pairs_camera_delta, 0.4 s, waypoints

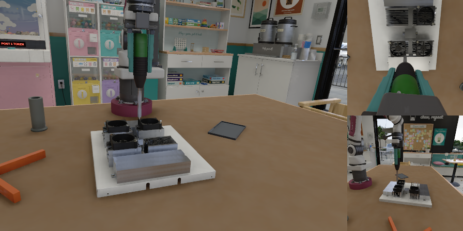R -90 -128 644, -6 95 30, -97 2 -25, 37. Camera 298, 5 -95 -30

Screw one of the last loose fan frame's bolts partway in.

position x=+0 y=+3 z=+1 rotation rx=-0.3 ry=+0.0 rz=-0.1 grip=-10
